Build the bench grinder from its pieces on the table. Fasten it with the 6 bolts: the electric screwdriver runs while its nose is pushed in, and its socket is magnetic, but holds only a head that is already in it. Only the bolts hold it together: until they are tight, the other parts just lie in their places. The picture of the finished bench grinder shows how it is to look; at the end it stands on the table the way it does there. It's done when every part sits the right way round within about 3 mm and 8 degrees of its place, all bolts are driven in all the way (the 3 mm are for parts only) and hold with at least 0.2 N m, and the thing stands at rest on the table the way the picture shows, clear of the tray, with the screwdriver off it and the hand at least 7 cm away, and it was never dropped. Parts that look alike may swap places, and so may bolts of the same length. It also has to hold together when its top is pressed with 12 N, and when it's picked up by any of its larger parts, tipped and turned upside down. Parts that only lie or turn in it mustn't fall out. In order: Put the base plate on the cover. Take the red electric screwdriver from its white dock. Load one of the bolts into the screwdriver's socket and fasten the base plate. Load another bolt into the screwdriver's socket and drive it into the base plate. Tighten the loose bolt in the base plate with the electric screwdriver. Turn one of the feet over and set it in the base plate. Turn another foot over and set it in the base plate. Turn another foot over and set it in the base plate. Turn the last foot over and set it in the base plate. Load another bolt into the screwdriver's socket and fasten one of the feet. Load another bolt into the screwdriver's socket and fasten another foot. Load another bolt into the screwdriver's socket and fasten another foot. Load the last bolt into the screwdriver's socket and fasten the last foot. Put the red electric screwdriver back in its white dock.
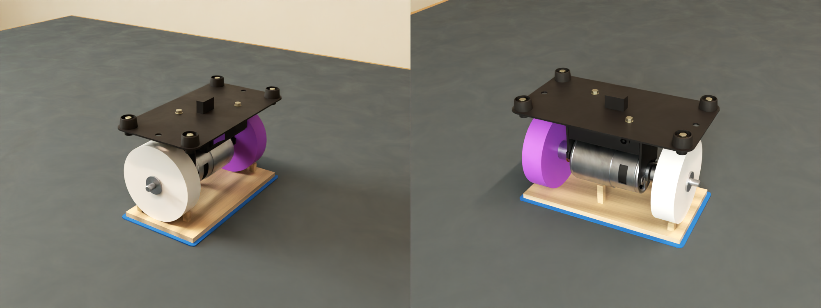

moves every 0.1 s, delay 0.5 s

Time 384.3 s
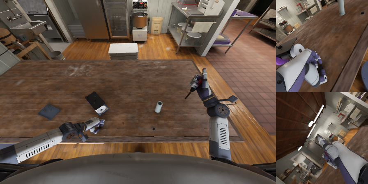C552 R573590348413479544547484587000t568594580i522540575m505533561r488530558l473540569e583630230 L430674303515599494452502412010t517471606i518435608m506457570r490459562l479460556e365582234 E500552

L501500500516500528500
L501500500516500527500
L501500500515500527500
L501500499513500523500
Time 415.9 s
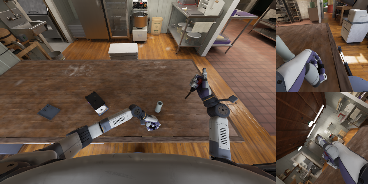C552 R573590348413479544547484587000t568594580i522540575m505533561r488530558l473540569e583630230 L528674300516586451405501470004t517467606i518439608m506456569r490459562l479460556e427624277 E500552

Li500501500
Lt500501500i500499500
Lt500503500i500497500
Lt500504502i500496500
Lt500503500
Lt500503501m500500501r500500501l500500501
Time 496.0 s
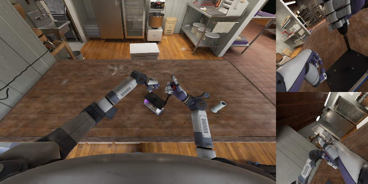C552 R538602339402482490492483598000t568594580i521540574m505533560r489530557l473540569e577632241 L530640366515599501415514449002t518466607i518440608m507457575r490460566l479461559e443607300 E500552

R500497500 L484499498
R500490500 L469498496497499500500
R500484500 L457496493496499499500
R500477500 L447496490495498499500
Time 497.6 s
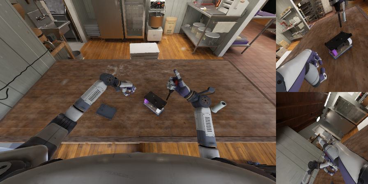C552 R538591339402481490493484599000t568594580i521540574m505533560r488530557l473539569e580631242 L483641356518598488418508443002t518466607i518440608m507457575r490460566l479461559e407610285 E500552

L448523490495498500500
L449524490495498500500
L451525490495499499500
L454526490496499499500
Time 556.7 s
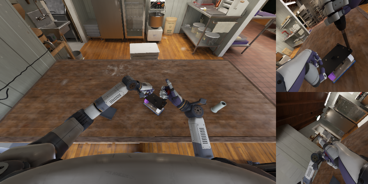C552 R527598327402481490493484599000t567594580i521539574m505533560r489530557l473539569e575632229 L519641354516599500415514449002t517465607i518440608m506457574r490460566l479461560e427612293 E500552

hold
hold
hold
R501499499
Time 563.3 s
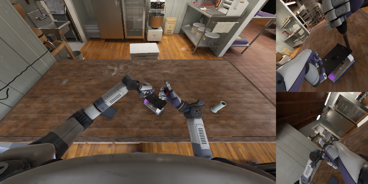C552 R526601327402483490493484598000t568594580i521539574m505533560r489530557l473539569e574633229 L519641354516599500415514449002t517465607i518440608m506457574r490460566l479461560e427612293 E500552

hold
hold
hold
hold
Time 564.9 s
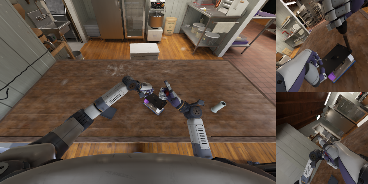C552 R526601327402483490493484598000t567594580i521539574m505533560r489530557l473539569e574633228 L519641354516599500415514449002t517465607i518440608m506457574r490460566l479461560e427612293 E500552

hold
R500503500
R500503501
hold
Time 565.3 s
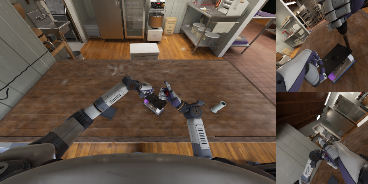C552 R526601327402483490493484598000t567594580i521539574m505533560r489530557l473539569e574633228 L519641354516599500415514449002t517465607i518440608m506457574r490460566l479461560e427612293 E500552

R500503501
hold
hold
R500504500
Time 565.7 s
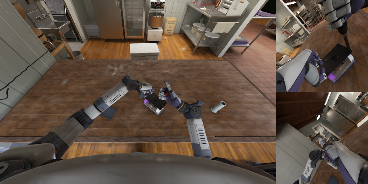C552 R526601327402483490493484598000t567594580i521539574m505533560r489530557l473539569e574633228 L519641354516599500415514449002t517465607i518440608m506457574r490460566l479461560e427612293 E500552

hold
Ri501500497m500502497r500502497
Rl499500498
hold
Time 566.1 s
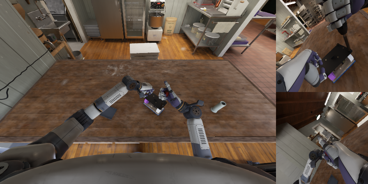C552 R526602327402483490493484598000t567594580i521539574m505533560r489530557l473539569e574633228 L519641354516599500415514449002t517465607i518440608m506457574r490460566l479461560e427612293 E500552

hold
Rl500500498
hold
hold
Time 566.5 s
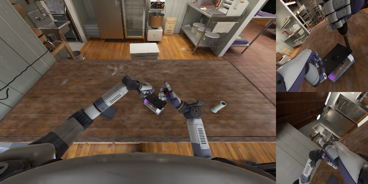C552 R526602327402483490492484598000t567594580i522539573m505533559r489530556l473539569e574633228 L519641354516599500415514449002t517465607i518440608m506457574r490460566l479461560e427612293 E500552

hold
hold
hold
hold
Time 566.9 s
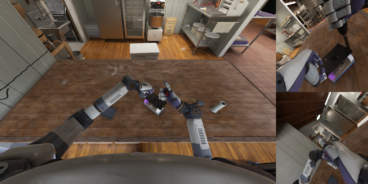C552 R526602327402484490493484598000t567594580i522539573m505533559r489530556l472539569e574633228 L519641354516599500415514449002t517465607i518440608m506457574r490460566l479461560e427612293 E500552

hold
hold
hold
hold
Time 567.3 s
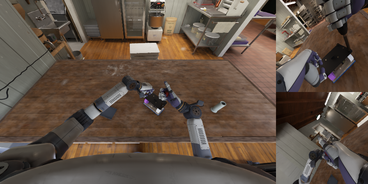C552 R526602327402483490493484598000t567594580i522539573m505533559r489530556l472539569e574633228 L519641354516599500415514449002t517465607i518440608m506457574r490460566l479461560e427612293 E500552

hold
hold
hold
hold
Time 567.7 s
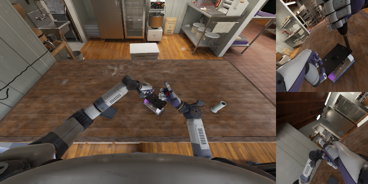C552 R526602327402483490493484598000t567594580i522539573m505533559r489530556l472539569e574633228 L519641354516599500415514449002t517465607i518440608m506457574r490460566l479461560e427612293 E500552

hold
hold
hold
hold
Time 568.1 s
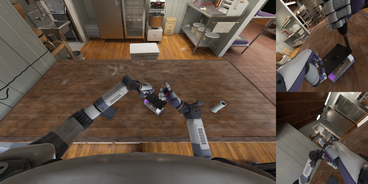C552 R526602327402483490493484598000t567594580i522539573m505533559r489530556l472539569e574633228 L519641354516599500415514449002t517465607i518440608m506457574r490460566l479461560e427612293 E500552

hold
hold
hold
hold
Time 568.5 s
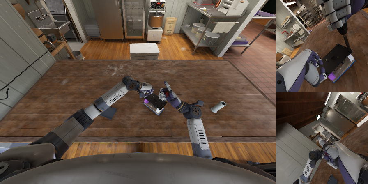C552 R526602327402483490493484598000t567594580i522539573m505533559r489530556l472539569e574633228 L519641354516599500415514449002t517465607i518440608m506457574r490460566l479461560e427612293 E500552

hold
hold
hold
hold
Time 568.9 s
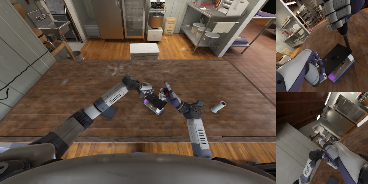C552 R526602327402483490493484598000t567594580i522539573m505533559r489530556l472539569e574633228 L519641354516599500415514449002t517465607i518440608m506457574r490460566l479461560e427612293 E500552

hold
hold
hold
hold
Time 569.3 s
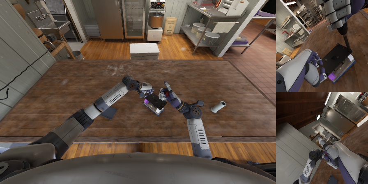C552 R526602327402483490493484598000t567594580i522539573m505533559r489530556l472539569e574633228 L519641354516599500415514449002t517465607i518440608m506457574r490460566l479461560e427612293 E500552

hold
R501502501
hold
R502501501
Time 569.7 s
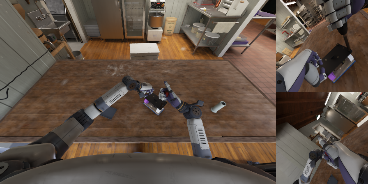C552 R526602327402483490493484598000t567594580i522539573m505533559r489530556l472539569e574633228 L519641354516599500415514449002t517465607i518440608m506457574r490460566l479461560e427612293 E500552

R502500501
R503500501
R503500501
R503500501
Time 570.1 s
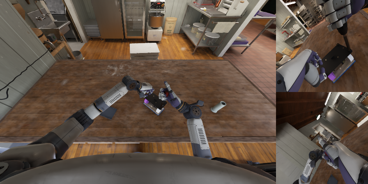C552 R526602327402483490493484598000t567594580i522539573m505533559r489530556l472539569e574633228 L519641354516599500415514449002t517465607i518440608m506457574r490460566l479461560e427612293 E500552

R502500501
hold
hold
hold
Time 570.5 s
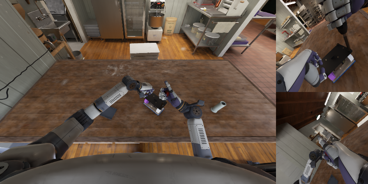C552 R526601327402483490493484598000t567594580i522539573m505532559r489530556l472539569e574632228 L519641354516599500415514449002t517465607i518440608m506457574r490460566l479461560e427612293 E500552

hold
hold
hold
R501499500
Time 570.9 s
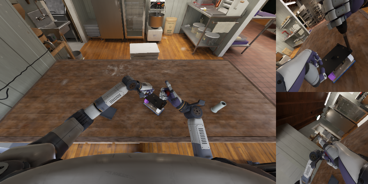C552 R527601327402482490493484598000t567594580i522539573m505532559r489530556l472539569e574632228 L519641354516599500415514449002t517465607i518440608m506457574r490460566l479461560e427612293 E500552

R501497500
R501494500i500500497
R500492500
R500491500
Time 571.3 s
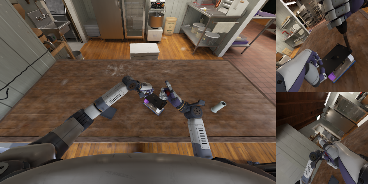C552 R527601327402482490493484598000t567594580i522539573m505532559r489530556l472539569e574633228 L519641354516599500415514449002t517465607i518440608m506457574r490460566l479461560e427612293 E500552

R500493500
R500493500
R500493500
R500493500
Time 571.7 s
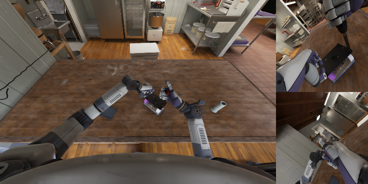C552 R527600327402481490493485599000t567595580i522539573m505532559r489530556l472539569e574632228 L519641354516599500415514449002t517465607i518440608m506457574r490460566l479461560e427612293 E500552

R500493499
R500493500
R500494500
R500496500
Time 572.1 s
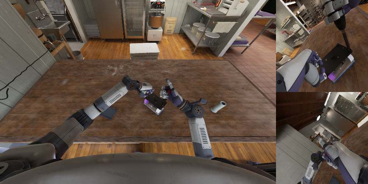C552 R527597327402481490493484599000t567595580i522539573m505532559r489530556l472539569e575632229 L519641354516599500415514449002t517465607i518440608m506457574r490460566l479461560e427612293 E500552

hold
hold
hold
hold
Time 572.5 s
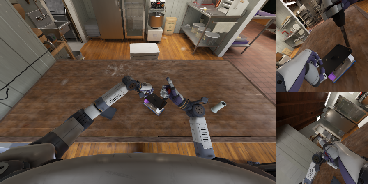C552 R527594327402481490493484599000t567595580i522539573m505532559r489530556l472539569e577632230 L519641354516599500415514449002t517465607i518440608m506457574r490460566l479461560e427612293 E500552

hold
hold
hold
R500499500
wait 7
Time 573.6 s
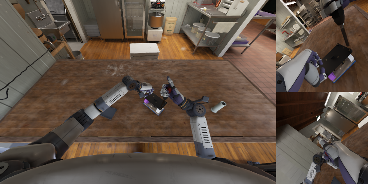C552 R527594327402481490493484599000t567595580i522539573m505532559r489530556l472539569e577632230 L519641354516599500415514449002t517465607i518440608m506457574r490460566l479461560e427612293 E500552

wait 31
L497499500
L490498499500502500500
L478497498499504501500
L465496497498506501500
L454496497498507501500
L447496498498509501500
L444498498497510501500
L443500498497510501500
L443504498497509502500
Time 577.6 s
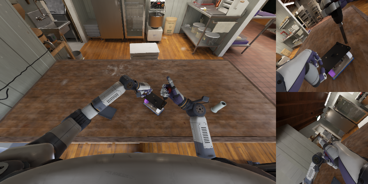C552 R527594327402481490493485599000t567595580i522539573m505532559r489530556l472539569e577632230 L511640353515599498413512453002t517465607i518440608m506457574r490460566l479461560e421611293 E500552

L444508498498509502500
L445511498498509502500
L444514496498510502500
L445516496498509502500
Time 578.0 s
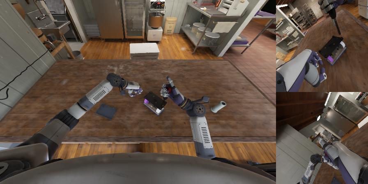C552 R527594327402481490493485599000t567595580i522539573m505532559r489530556l472539569e577632230 L493639352513599494408510462002t517465607i518440608m506457574r490460566l479461560e411608290 E500552

L446518497498509502500
L448521497498509502500
L448523498498509502500
L449526498498508502500
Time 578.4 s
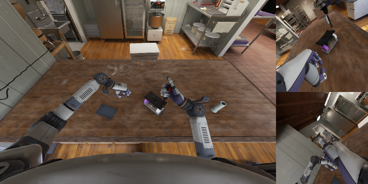C552 R527594327402481490493485599000t567595580i522539573m505532559r489530556l472539569e577632230 L469643351509599490404506474002t517465607i518440608m506457574r490460566l479461560e397603285 E500552

L451527497498508502500
L453528496498508503500
L454527496499508503500
L460523497499507502500
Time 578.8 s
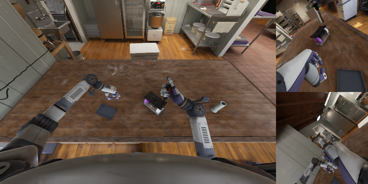C552 R527594327402481490493485599000t567595580i522539573m505532559r489530556l472539569e577632230 L448651349505599487401503486002t517465607i518440608m506457574r490460566l479461560e391601281 E500552

L471518498499505501500
L483511499499503501500
L493505500
L498501500
